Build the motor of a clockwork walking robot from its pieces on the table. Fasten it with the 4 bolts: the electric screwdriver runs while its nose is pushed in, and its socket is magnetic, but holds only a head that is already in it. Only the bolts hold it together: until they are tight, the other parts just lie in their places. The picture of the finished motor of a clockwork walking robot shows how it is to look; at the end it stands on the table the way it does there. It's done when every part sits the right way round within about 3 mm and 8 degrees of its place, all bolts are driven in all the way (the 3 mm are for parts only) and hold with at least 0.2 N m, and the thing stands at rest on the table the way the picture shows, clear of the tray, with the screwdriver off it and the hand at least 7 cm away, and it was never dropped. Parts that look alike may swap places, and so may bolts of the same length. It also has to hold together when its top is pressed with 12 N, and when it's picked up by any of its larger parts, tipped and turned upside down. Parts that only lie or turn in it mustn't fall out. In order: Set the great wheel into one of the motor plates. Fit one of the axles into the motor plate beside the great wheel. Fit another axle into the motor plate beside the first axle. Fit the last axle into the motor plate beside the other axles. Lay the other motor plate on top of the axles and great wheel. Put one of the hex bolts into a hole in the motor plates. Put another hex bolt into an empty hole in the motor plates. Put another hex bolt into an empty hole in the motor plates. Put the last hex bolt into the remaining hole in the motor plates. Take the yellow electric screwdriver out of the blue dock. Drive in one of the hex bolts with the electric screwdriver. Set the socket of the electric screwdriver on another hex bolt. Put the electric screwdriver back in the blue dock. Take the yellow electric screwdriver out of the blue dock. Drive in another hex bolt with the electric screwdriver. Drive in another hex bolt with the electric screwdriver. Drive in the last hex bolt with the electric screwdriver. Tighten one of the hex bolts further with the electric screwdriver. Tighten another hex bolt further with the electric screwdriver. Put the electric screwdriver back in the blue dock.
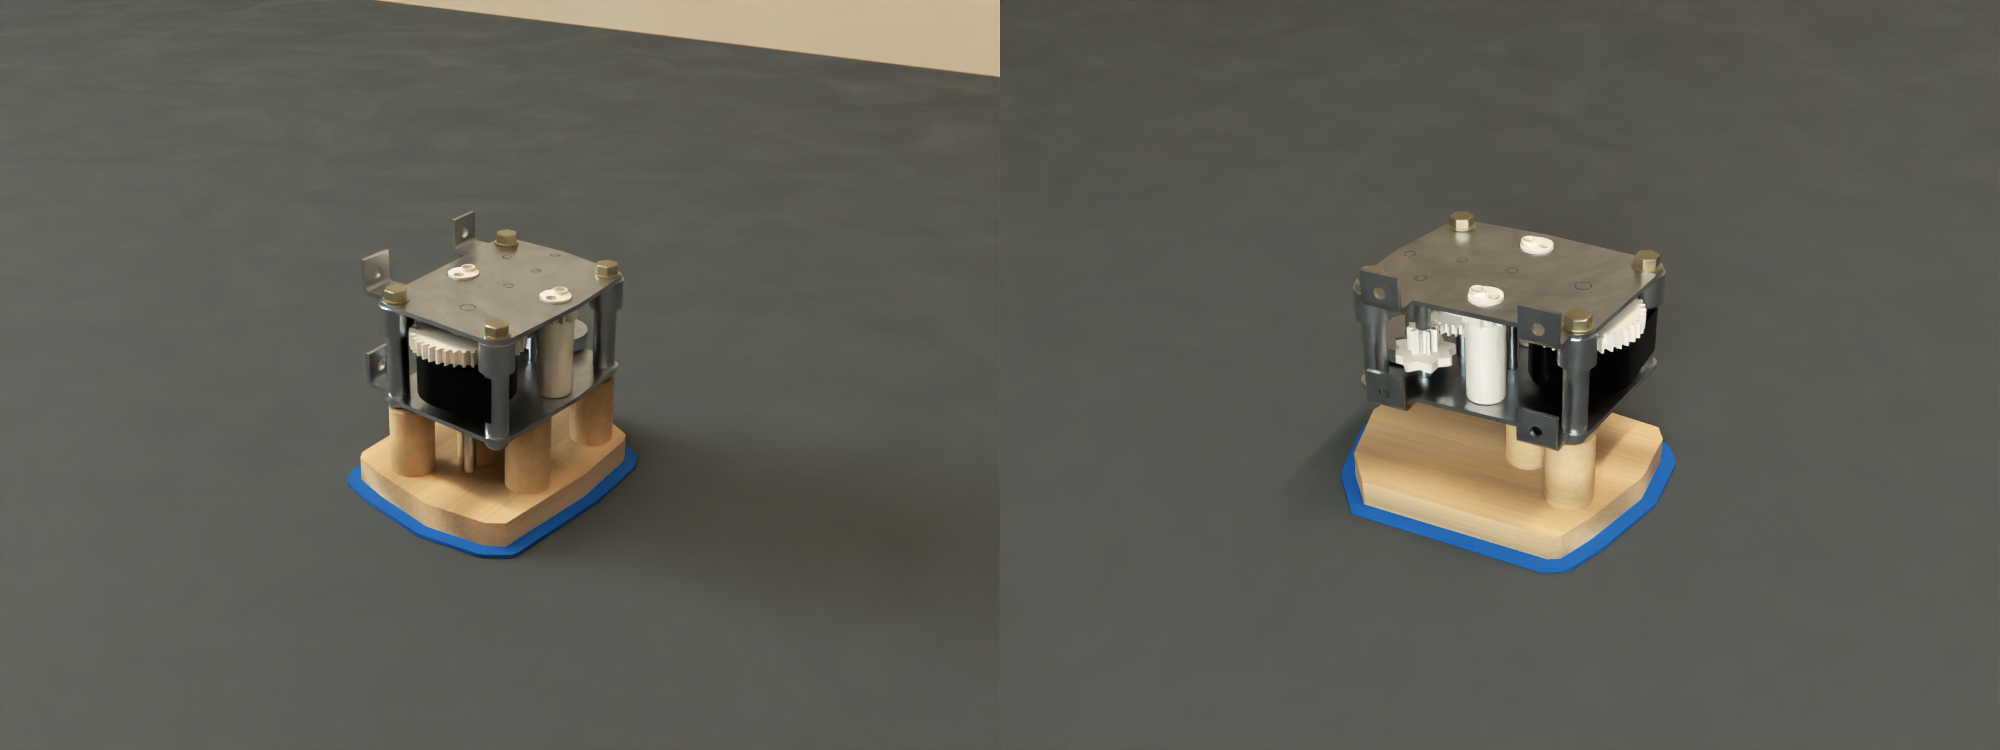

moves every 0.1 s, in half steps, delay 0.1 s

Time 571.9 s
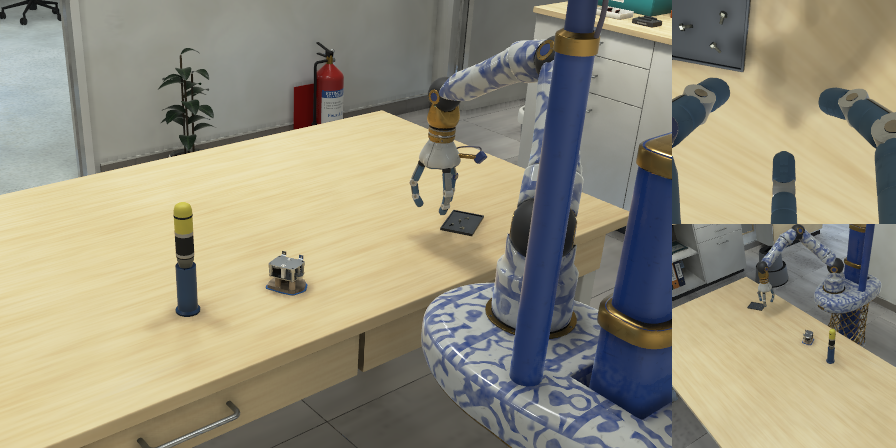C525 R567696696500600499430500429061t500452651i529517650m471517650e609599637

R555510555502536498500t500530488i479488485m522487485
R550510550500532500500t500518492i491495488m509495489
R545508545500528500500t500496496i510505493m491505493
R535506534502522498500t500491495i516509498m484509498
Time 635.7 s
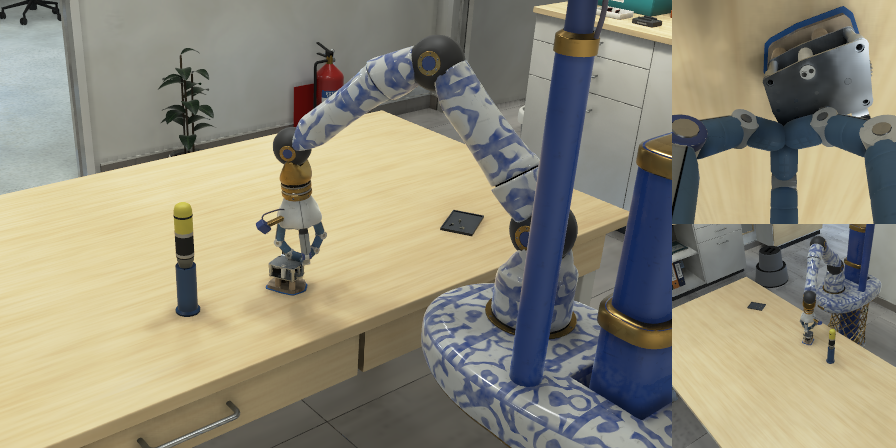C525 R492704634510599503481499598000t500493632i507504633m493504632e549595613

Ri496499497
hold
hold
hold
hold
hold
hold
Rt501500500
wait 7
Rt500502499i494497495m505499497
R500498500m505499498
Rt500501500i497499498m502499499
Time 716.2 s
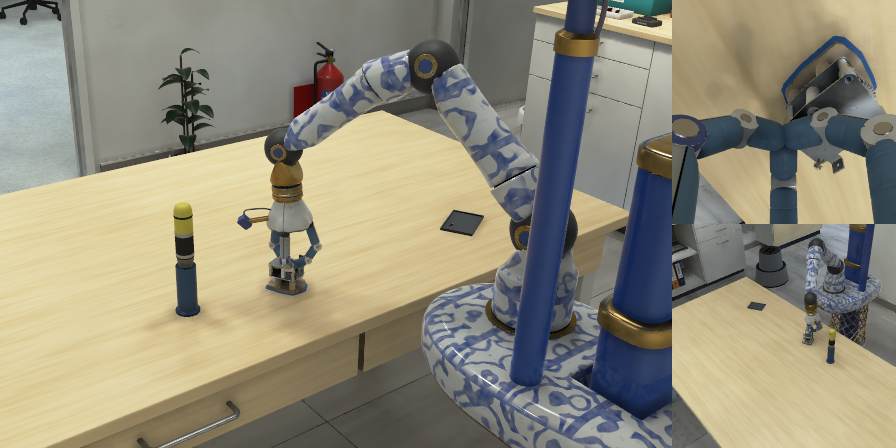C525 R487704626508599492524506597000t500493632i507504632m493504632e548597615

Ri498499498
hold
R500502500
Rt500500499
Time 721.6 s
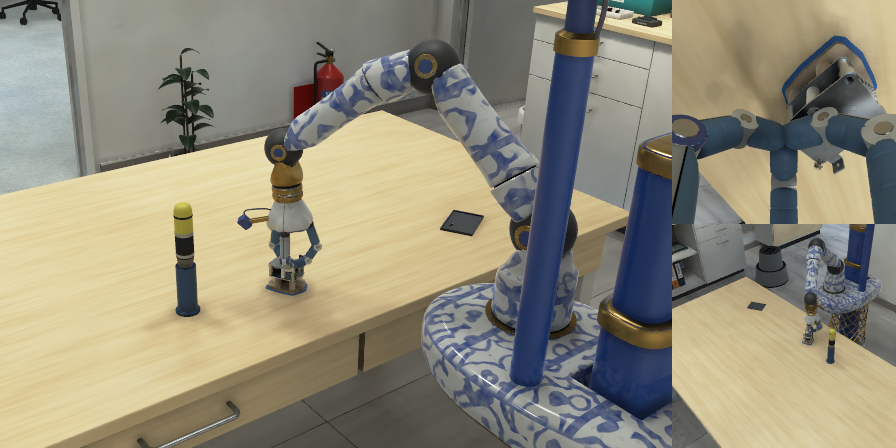C525 R487704626508599492524506597000t500493632i507504632m493504632e548597615

Rt500499500i501501500m499500500
Rt500498500i502501500m498501500
hold
Rt500498500
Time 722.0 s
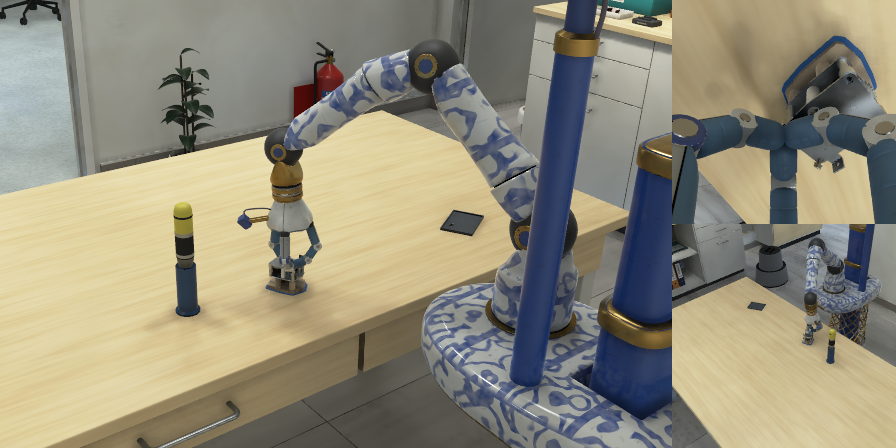C525 R487704626508599492524506597001t500492632i508504632m493504632e548597615

Rt500495500i503502500m496502500
Rm497502501
Ri503502501m497502501
hold
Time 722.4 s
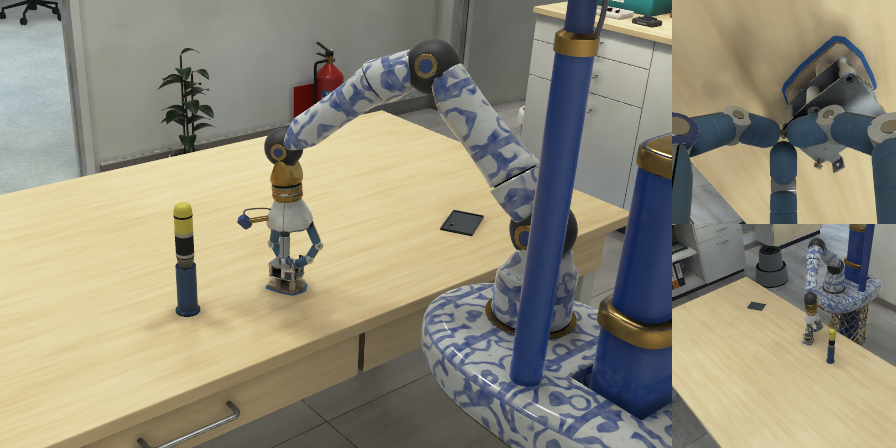C525 R487704626508599492524506597008t500487632i511506632m489506632e548597615

Rt500496500i504503500m496503500
R502498500i503502500
Rm497502500
R500498500
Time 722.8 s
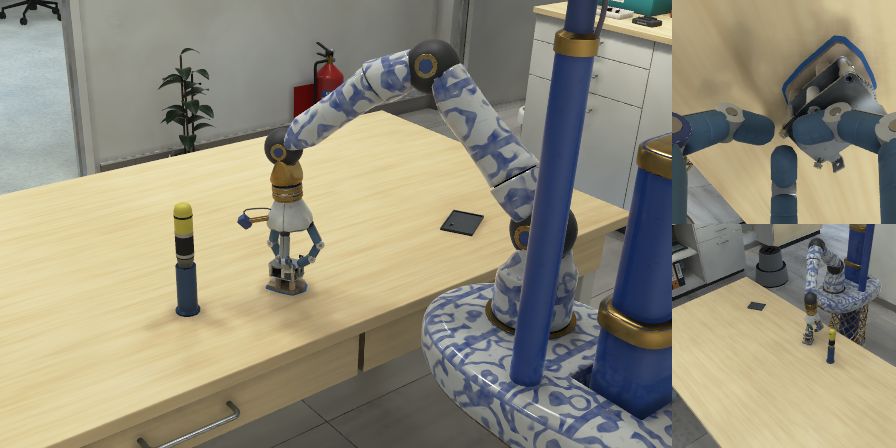C525 R487704626508599492524506597016t500483632i514508632m486508632e548597615

hold
R500498500
R500496500
R500490500
R500482500t500498500i503502500m498501500
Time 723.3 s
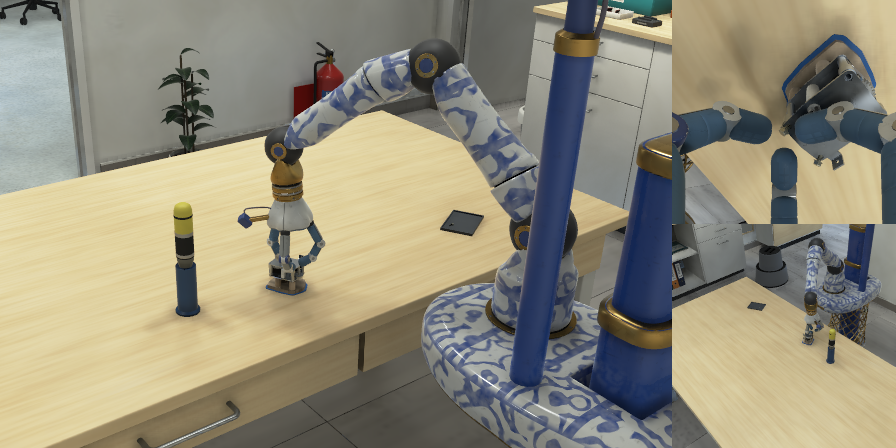C525 R487703626508599492524506597019t500482632i515508632m485509633e548597615

R500470500
R500468500
R500474500
R500484500498498500500
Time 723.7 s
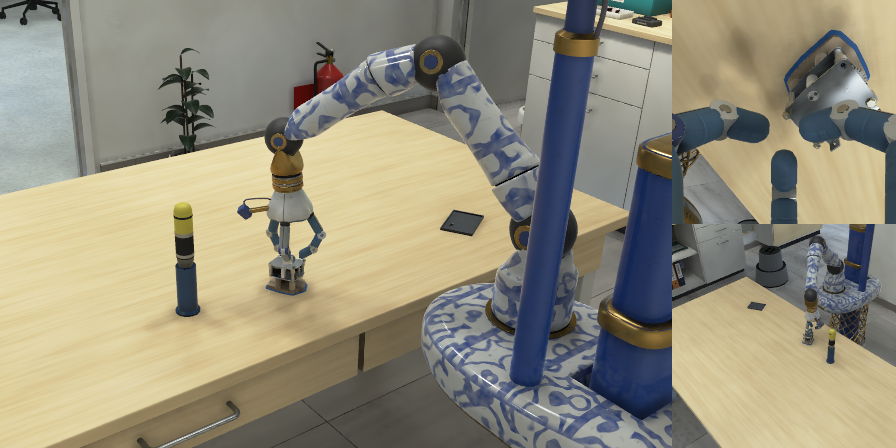C525 R487698626508599492524506597023t500481632i517510632m483510633e550594613

hold
R500498500500500500500
hold
hold
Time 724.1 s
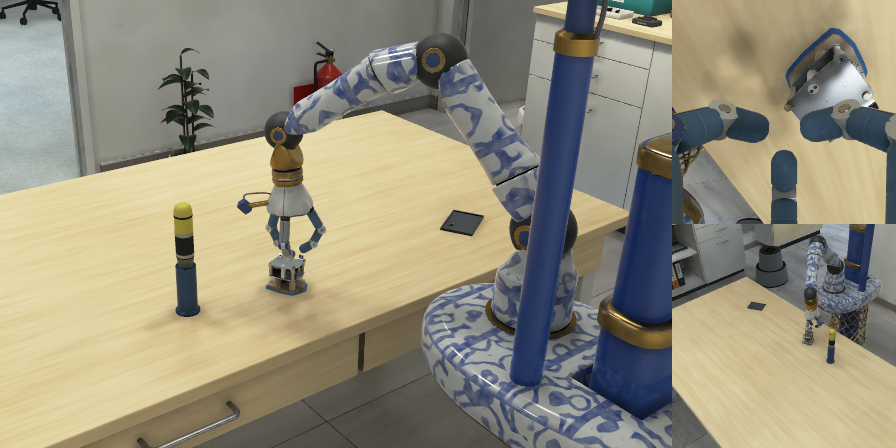C525 R487696626508599492523506597024t500481632i518510632m483510633e550594613

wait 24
R505500503
R512500511500496502500
R524498522499492504500t500501500i499500500m501499500e523494515
R541498536499486506500t500503499i496498498m504497498
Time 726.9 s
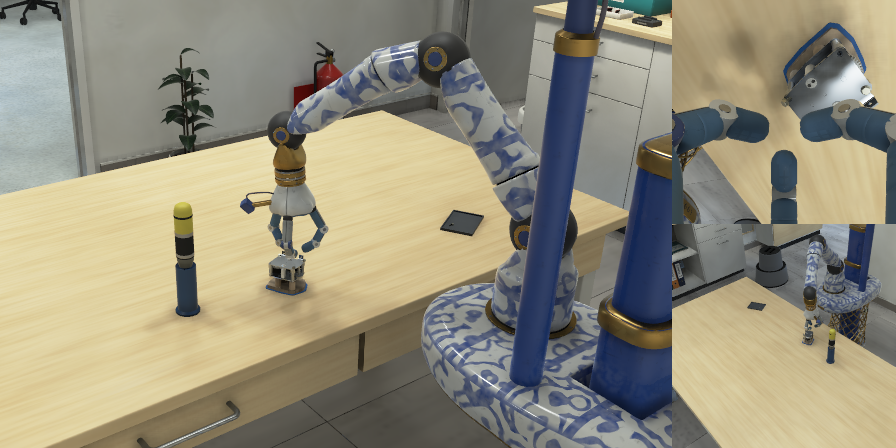C525 R489696628508599492521506598024t500481632i518510632m483510633e551593613

R557500549498482508500t500506497i492495495m508495495
R567500560498478510500t500508496i490494493m510494493
R573500567497476512500t500499502i501501502m498501502
R577500568497474512500t500496503
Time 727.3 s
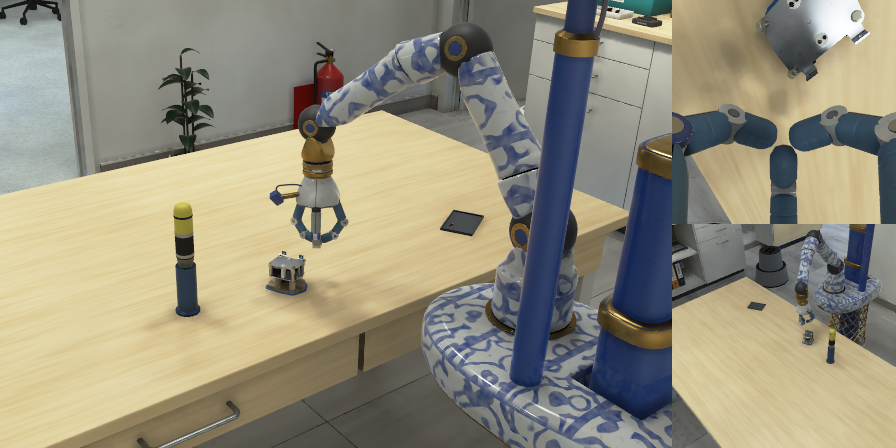C525 R501696639502600491506509599007t500487629i510506627m491505628e561590617

R578500566498474510500i506503505
R576500566500476510500
R573502567500476510500t500502500i499499500m502499500e562498526
R575502568500474510500t500504498i495497497m505498497
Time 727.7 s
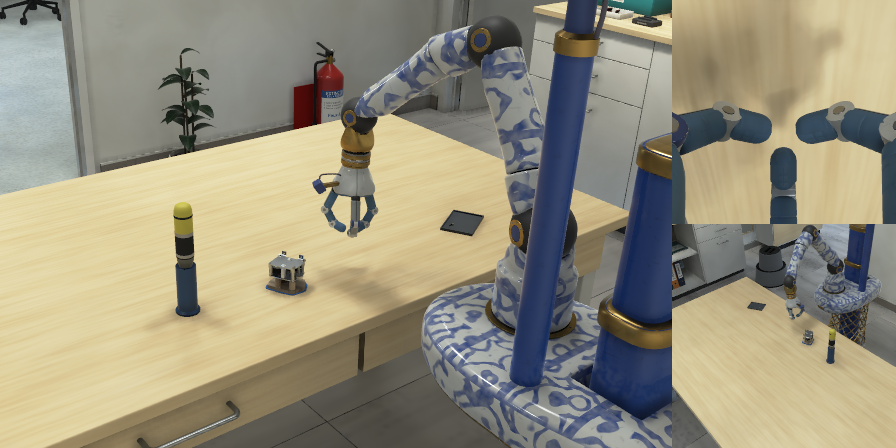C525 R517696653495599490487509599019t500482633i515509633m485508633e574587622

R575502568501474513500t500506497i493496496m508496496
R573502567501476513500t500500501i500500501m500500501
R573502567502476511500
R573502567504474511500t500497502
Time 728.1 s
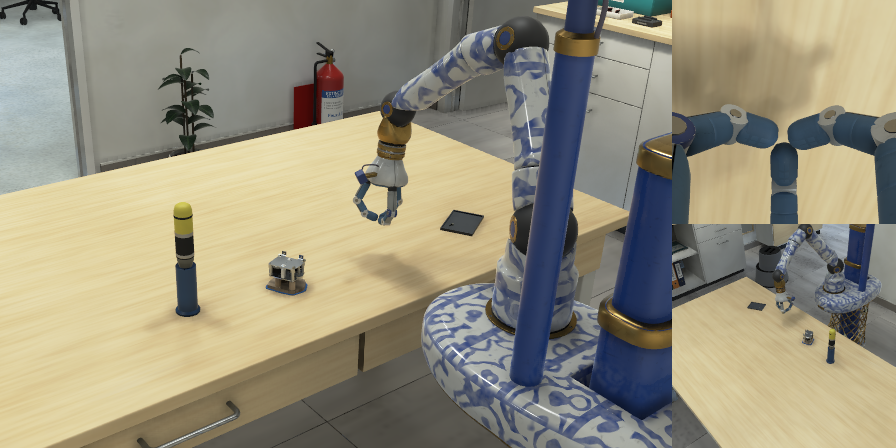C525 R533696668488599489468507594010t500486632i511506631m490506631e588589627

R574500565504474511500m498501501
R576498566504476511500e564526524
R575500568504476511500t500502499i498499499m502499499
R577502568503476513500t500504498i495497497m505497497
